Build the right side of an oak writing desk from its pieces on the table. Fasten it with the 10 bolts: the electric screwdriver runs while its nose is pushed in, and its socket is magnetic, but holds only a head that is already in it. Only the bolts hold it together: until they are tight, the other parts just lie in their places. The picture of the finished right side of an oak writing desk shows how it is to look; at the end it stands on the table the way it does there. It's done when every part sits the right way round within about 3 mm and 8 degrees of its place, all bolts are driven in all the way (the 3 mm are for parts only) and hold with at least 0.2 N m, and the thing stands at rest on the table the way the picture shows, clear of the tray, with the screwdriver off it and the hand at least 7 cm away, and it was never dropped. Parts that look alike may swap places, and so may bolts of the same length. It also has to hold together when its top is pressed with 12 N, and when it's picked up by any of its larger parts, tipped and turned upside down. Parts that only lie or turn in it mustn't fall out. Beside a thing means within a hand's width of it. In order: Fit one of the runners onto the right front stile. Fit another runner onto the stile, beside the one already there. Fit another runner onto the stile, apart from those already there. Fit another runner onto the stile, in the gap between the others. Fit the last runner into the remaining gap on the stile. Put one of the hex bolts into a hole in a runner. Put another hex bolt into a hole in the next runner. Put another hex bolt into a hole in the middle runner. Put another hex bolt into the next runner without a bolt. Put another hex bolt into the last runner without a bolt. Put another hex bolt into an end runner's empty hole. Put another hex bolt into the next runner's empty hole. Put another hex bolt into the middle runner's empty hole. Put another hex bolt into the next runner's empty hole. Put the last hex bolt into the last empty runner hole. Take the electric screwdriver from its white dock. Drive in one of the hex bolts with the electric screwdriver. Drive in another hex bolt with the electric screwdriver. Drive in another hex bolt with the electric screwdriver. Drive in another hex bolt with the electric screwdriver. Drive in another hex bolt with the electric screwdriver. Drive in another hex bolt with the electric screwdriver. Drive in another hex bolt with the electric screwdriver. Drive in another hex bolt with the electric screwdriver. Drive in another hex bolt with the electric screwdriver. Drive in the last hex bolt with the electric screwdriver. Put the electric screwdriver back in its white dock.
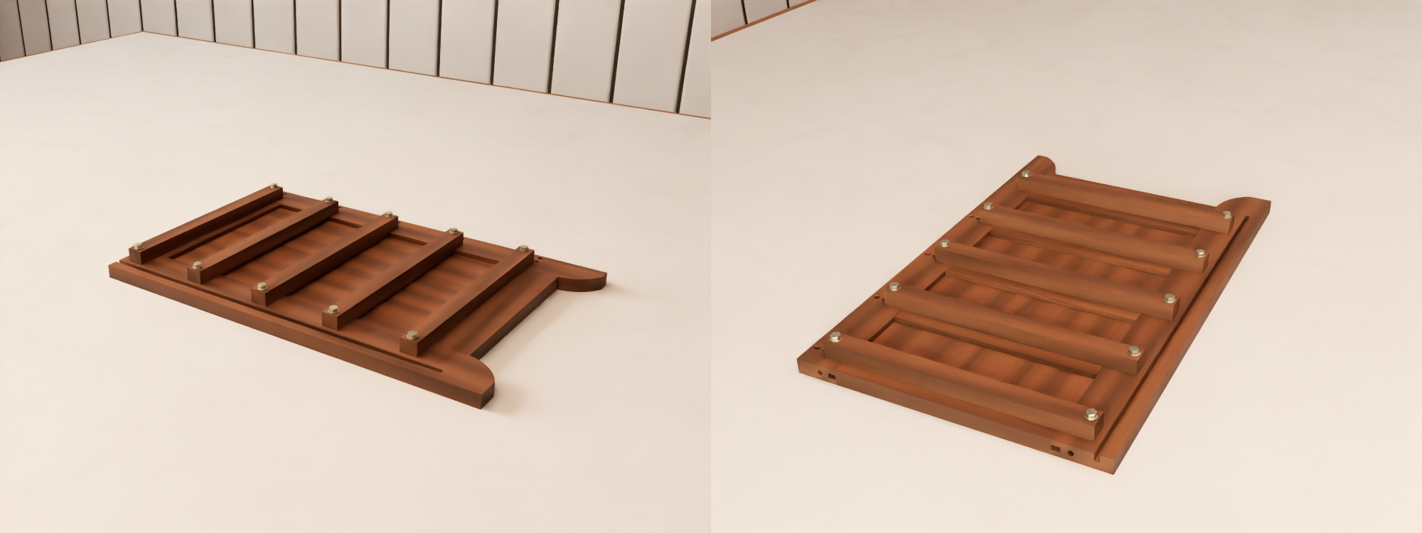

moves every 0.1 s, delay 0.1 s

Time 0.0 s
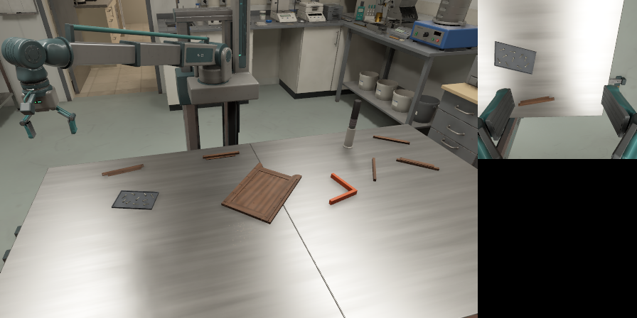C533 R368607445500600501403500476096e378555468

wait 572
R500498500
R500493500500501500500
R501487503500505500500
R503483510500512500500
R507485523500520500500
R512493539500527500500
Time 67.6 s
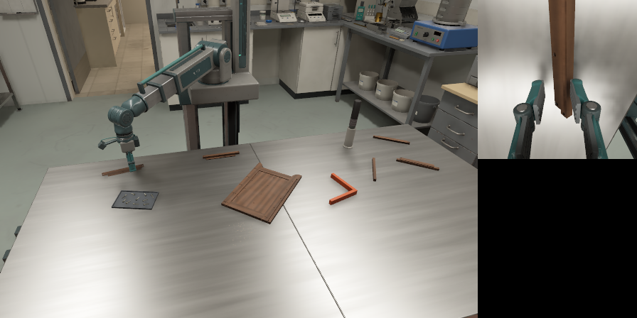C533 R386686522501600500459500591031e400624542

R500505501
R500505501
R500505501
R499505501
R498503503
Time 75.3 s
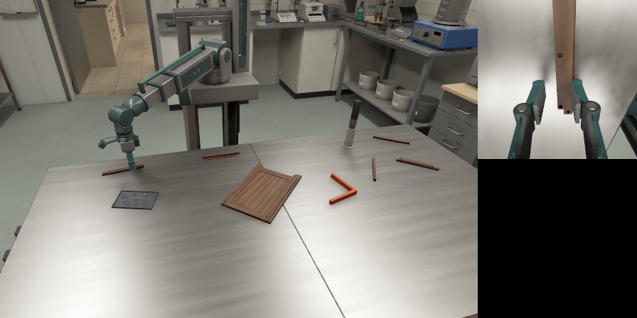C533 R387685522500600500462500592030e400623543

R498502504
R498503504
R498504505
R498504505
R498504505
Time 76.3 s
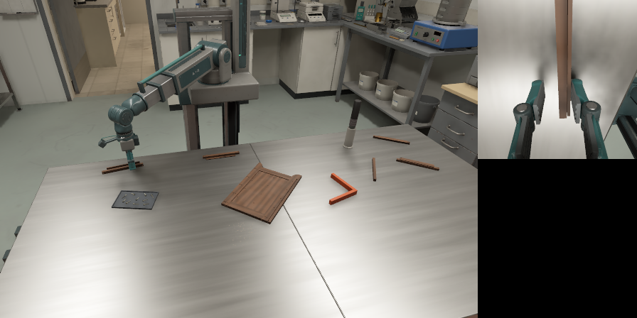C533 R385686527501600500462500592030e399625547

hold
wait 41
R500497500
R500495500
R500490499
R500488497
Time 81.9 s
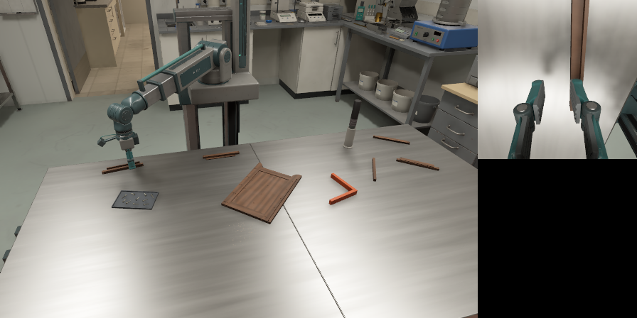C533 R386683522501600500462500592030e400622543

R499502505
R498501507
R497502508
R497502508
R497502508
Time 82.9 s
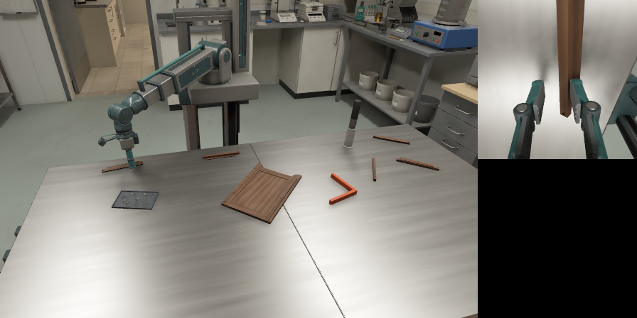C533 R384685527501600500462500592030e399624548

R498502507
R498501506
hold
R499500503
hold
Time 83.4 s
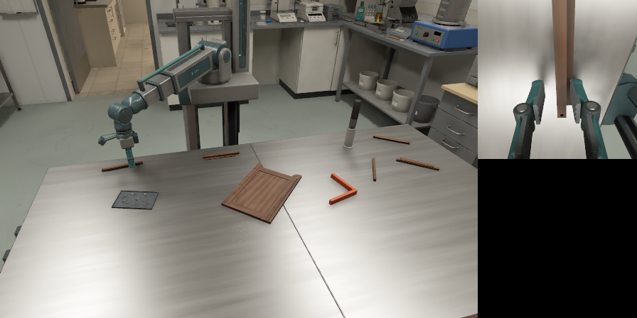C533 R383685529501600500461500592030e398624550

hold
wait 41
R500501500
R500503500
R499505501
R499505501
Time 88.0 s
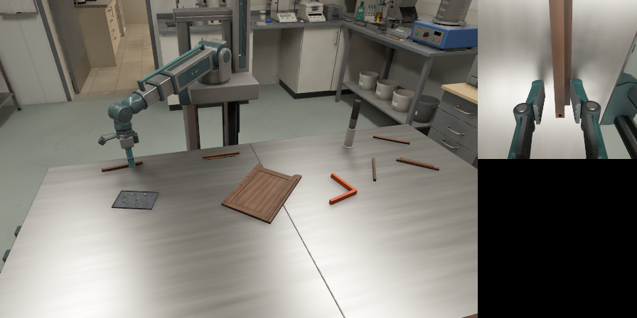C533 R383686530501600500461500592030e398624550

hold
hold
R500501500500501500470
hold
hold
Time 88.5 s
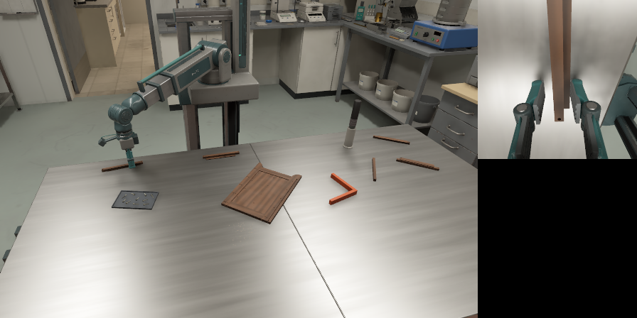C533 R383687530501600500462500593030e398625550

hold
hold
hold
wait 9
R500497500
R501491500500499500500
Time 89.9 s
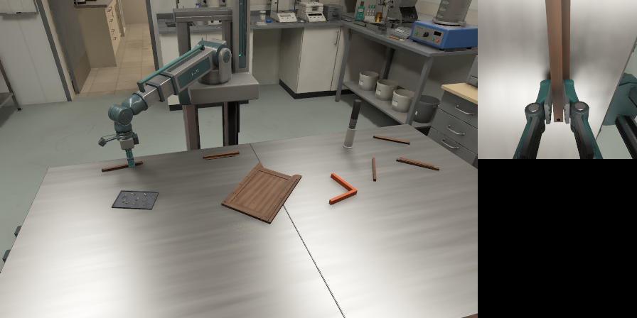C533 R383687530501600500462500593011e398625550

R505483498500494500500
R513474495500484500500
R525468488500474500500
R540466481500466500500
R553470475500463500500
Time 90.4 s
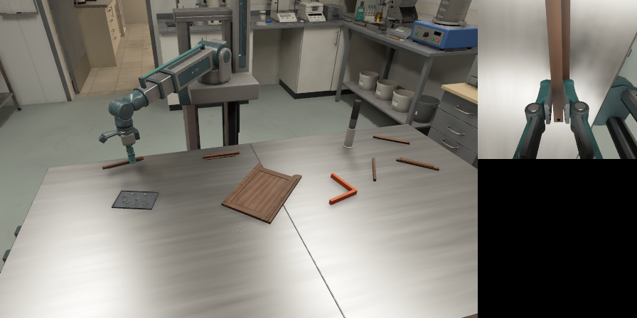C533 R388679528500600500447500585011e404617548

R562476472500463500500
R566482470500466499500
R567487469500468499500
R566490469500470499500
R565491469500471499500
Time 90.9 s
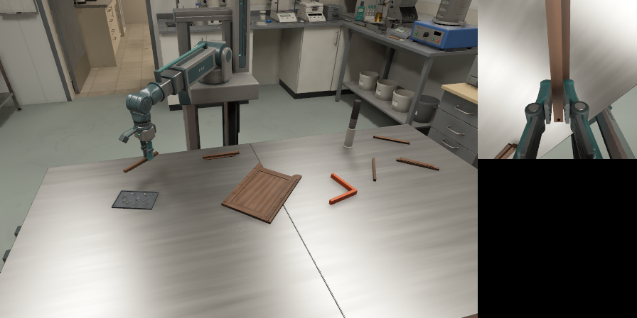C533 R412670516500600501414500550011e424611539

R565493469500472499500
R566497471500473499500
R567500472500473500500
R568499471500474500500
R568498470500474499500
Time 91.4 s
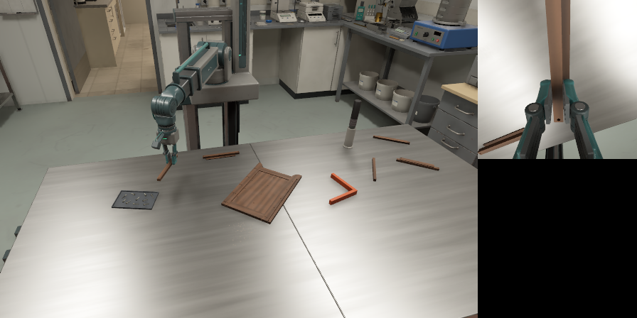C533 R438668504500600501401499514011e446610528

R568498470500474499500
R567499469500473499500
R566499468499473499500
R566500467499472499500
R566502467500472499500
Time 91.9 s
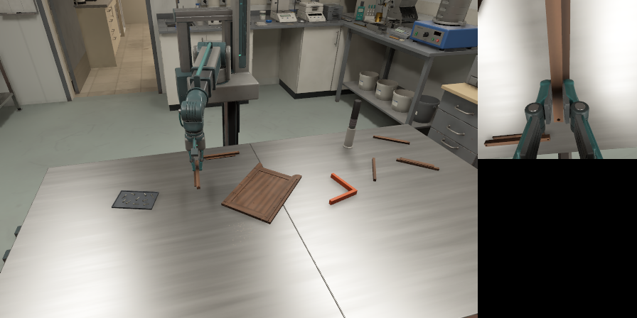C533 R465668492500600501402500478011e468609516

R567506469500470500500
R567510470500469500500
R566514471500466499500
R565517472500463499500
R557520475500462499500
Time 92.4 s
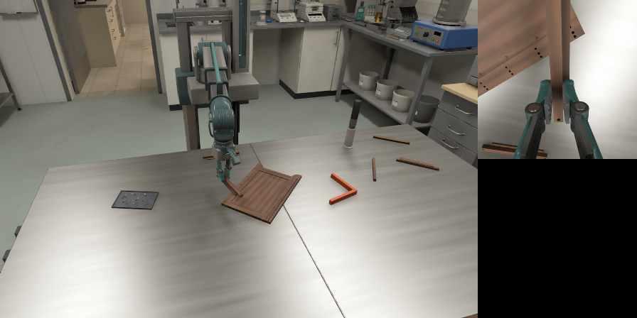C533 R491671480499600501420500439011e490613504

R543522482500465500500
R527521489500473500500
R514519495499483499500
R506514498
hold
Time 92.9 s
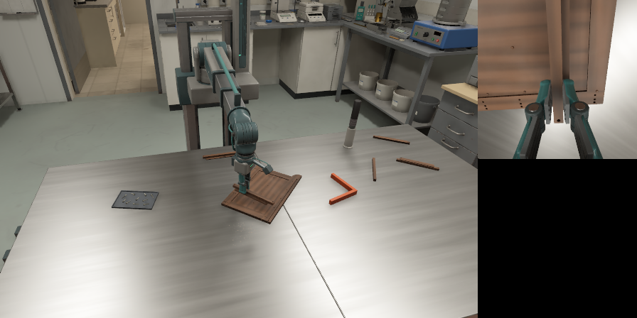C533 R506679474499600501450500413011e500620499

R501504500500500500500
hold
hold
hold
hold
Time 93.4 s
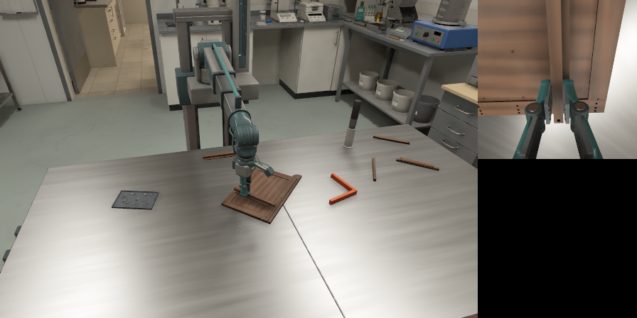C533 R506681474500600500451500413011e500620499

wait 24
R500501500
R501503501499500499500
R501506502498500497500
R501508502497500495500
R501509501497500495500
R500509500
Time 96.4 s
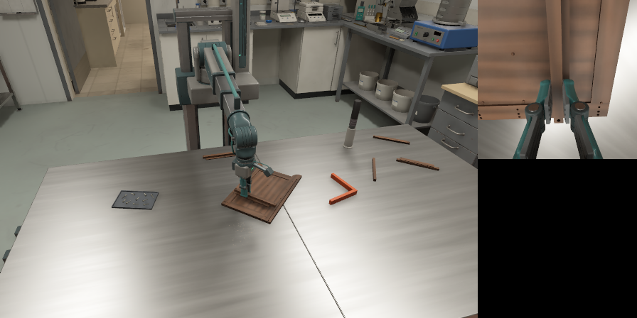C533 R507683475504600498451500413011e499622501

R500507500
R499505500
R499503501
R499502501
hold
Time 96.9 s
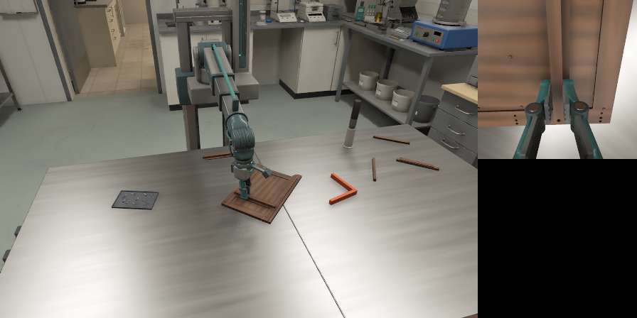C533 R506685475505600497451500413011e497624502

R499502502
hold
R498502501
hold
R499502501
hold
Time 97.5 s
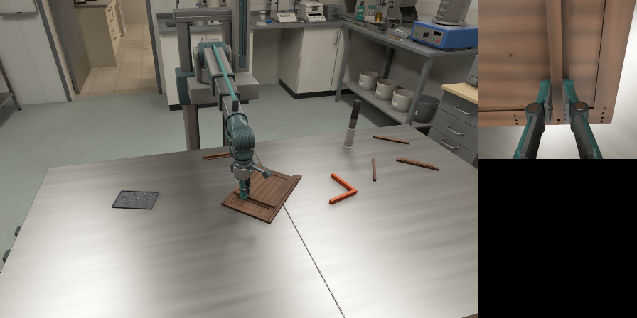C533 R506685475505600497451500413011e497625502

hold
hold
R500501500
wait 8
R500501500500500500514
R500501500500500500513
R500500500
hold
hold
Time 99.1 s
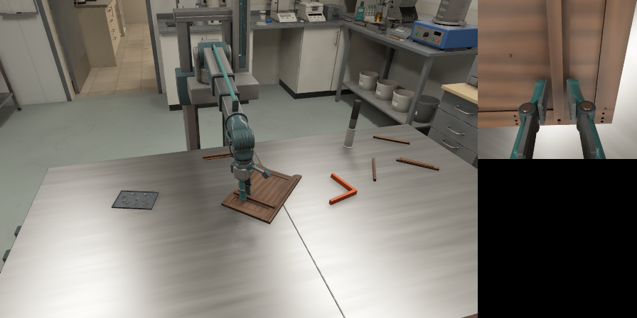C533 R506685475505600497451500413024e497625502

hold
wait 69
R500496500500499500500
R501490500500498500500
R508482502500492500500
R517474504500484501500
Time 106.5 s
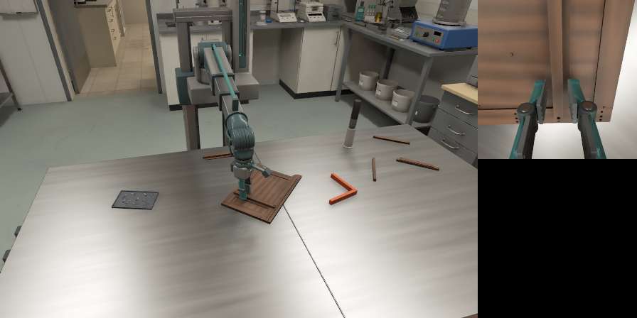C533 R507683475505600497453500412024e498623502

R532471510500476501500
R545471515501471501540
R556475519501471501540
R563479521501472501540
R565484522500474501540
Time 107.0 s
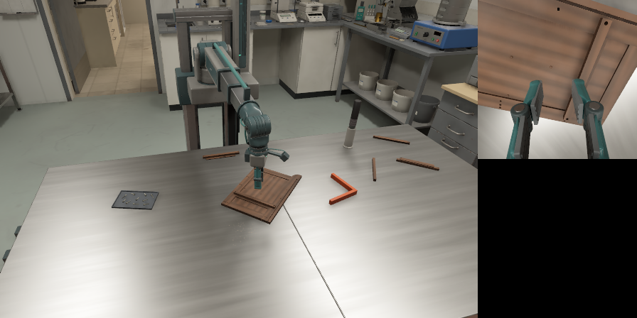C533 R524672481504600499486500401049e513613505

R566486522500475500527
R565489522500477500500
R565491523500478500500
R565492524500479500500
R566492524500479500500
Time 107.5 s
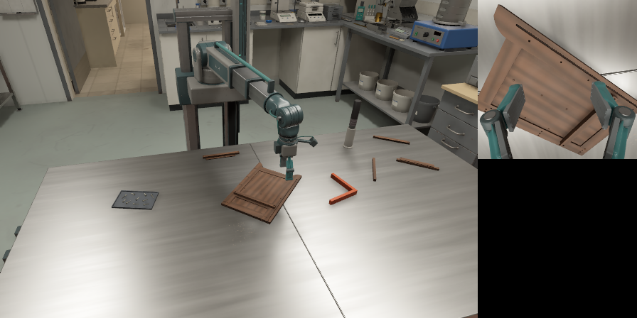C533 R550668490503600500519500402076e536610512

R567493523500479500500
R568495521500479500500
R568497519500479501500
R567498518500479501500
R566500519500479501500
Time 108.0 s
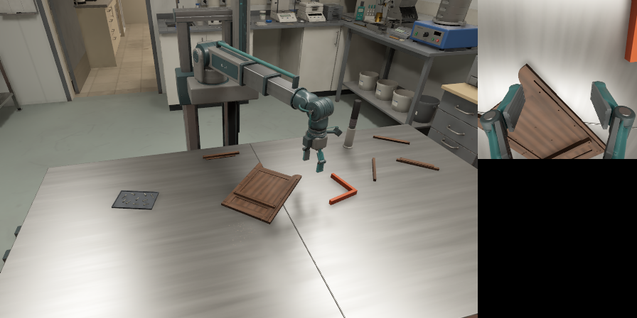C533 R576666499502600501546500411076e560608518

R566502521500478500500
R566503522500478500500
R566503521500477500500
R566504521500476500500
R566505521500474500500
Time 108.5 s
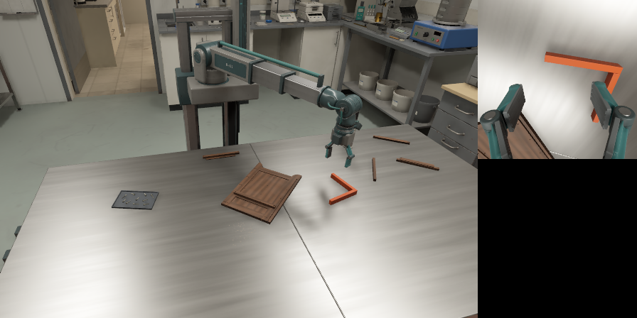C533 R602667507501600501571500429076e584609524

R565510521500472500500
R564515520499469500500
R551518516499471500500
R535519512499475500500
R518516507500483500500
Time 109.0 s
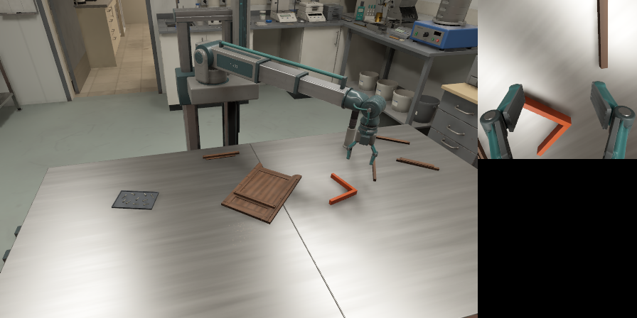C533 R625672514500600500592500461076e605613530

R508514504
R503509501
R501505501
hold
hold
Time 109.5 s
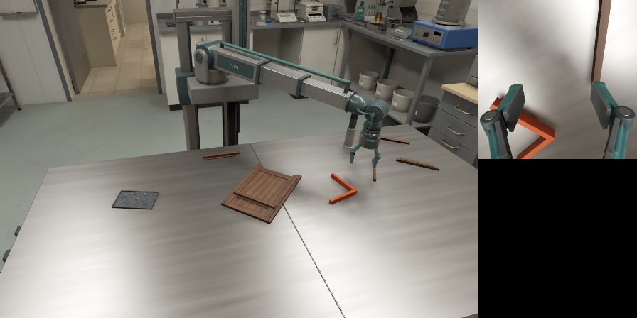C533 R626676515500600500595500469076e607617530

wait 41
R500500500500500500460
R504501500500500500460
R509502500500500500460
R517505502
R524507503500500500463
R528510504
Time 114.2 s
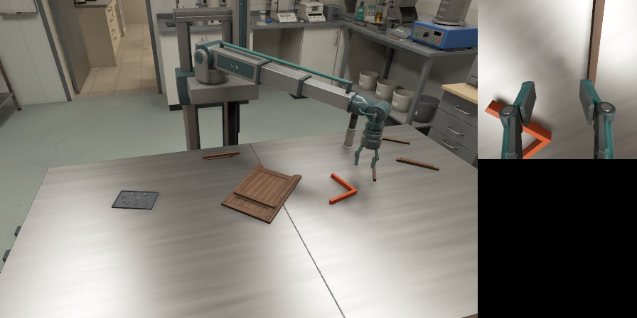C533 R631677516500600500595500469037e611618530

R528512503
R521515501
R514516500
R506515500
R502512500
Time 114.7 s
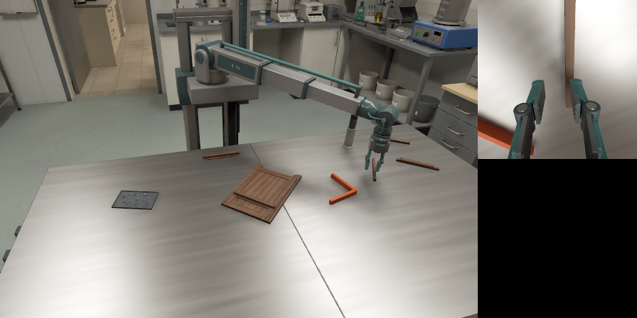C533 R638683516500600500595500469030e619623530

R500509500
R500508500
R500506500
hold
hold
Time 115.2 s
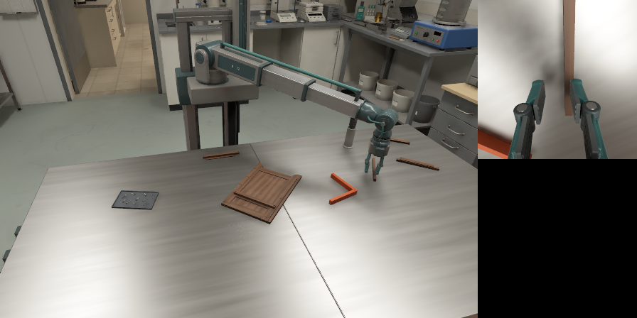C533 R638685516500600500595500469030e619625530

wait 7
R502501500
R503501499
R504501499
R504502499
R504502499
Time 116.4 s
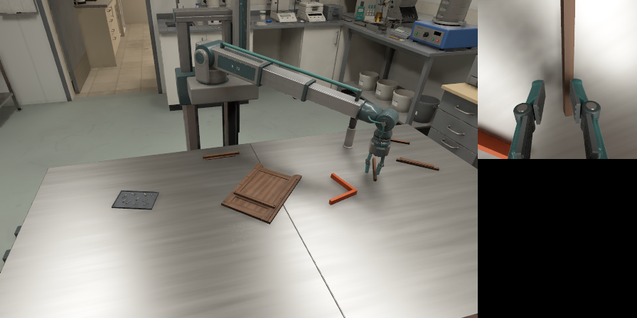C533 R639685516500600500595500469030e619625530

R504503499
R503504499
R503504499
R505504498
R507504498
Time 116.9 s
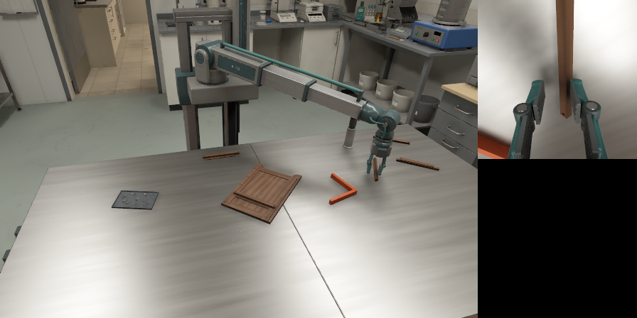C533 R641686515500600500595500469030e621626530

R508503497
R509501497
hold
hold
hold
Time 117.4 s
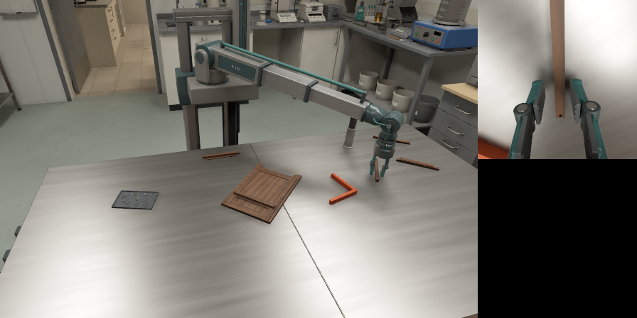C533 R644687514500600500595500469030e624626528

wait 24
R501502500
R501503499
R502504499
R501504499
R501503500500501500471
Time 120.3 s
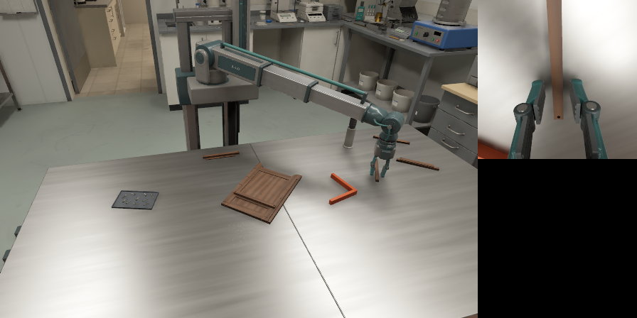C533 R644688514500600500595500469030e624627528

hold
hold
hold
hold
hold
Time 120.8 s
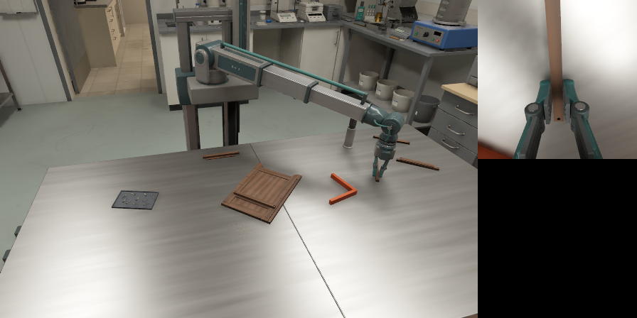C533 R644688514500600500595500468012e624628528

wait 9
R500495500
R499489499
R492479497500507500500
R482471494500515500500
R467468489500523500500
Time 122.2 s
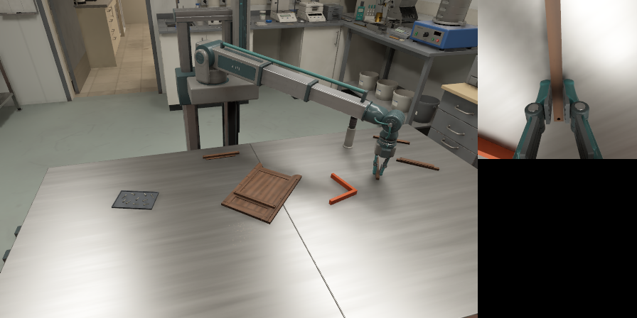C533 R643683513500600500593500463011e622623528

R453469484500526500500
R442474479500526500500
R436478476500525500500
R432481475500523500500
R430484476500522501500
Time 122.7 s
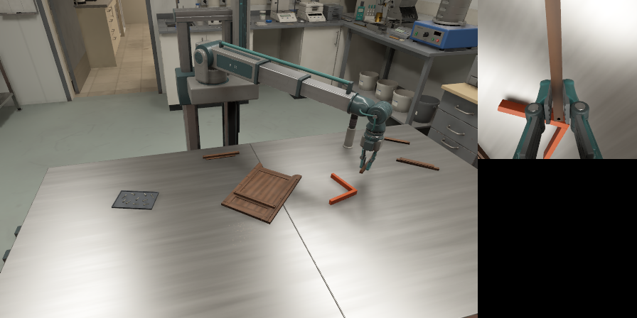C533 R621672506500600500575500434011e602614522

R430488476500521501500
R432491475500520501500
R433494474500519500500
R434496472500518500500
R433497474500518500500
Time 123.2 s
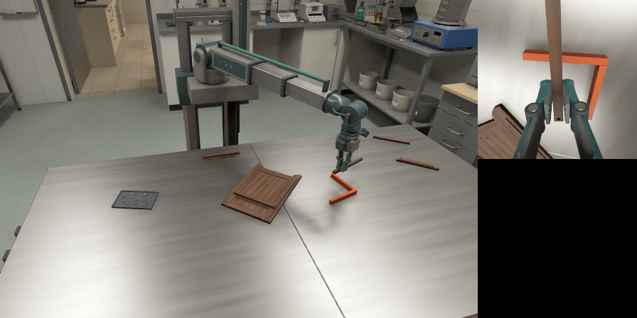C533 R594669495500600500554500416011e577610514

R432498476500518501500
R431497476499518501500
R430495476499518501500
R429495477500517500500
R427497479500517500500
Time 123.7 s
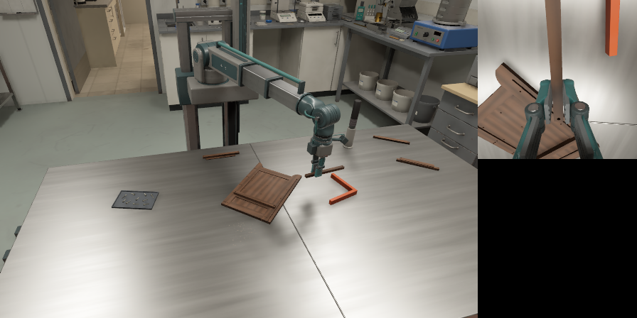C533 R567667485500600500532500405011e553609507

R428499480500518500500
R430500479500518501500
R433501477500519501500
R433503476500519501500
R433505476500520500500
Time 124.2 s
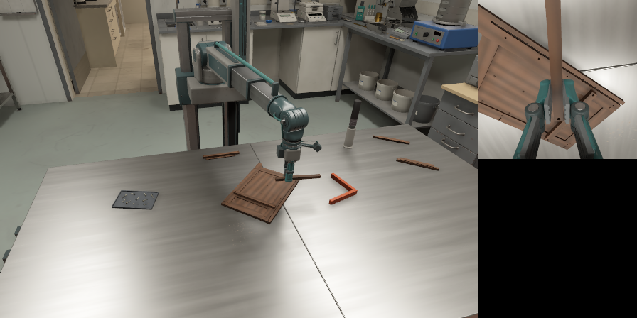C533 R540667477500600500507500400011e529609500

R432506476500520500500
R432508476500521500500
R432509477500523501500
R434514477500526501500
R438519479500528501500
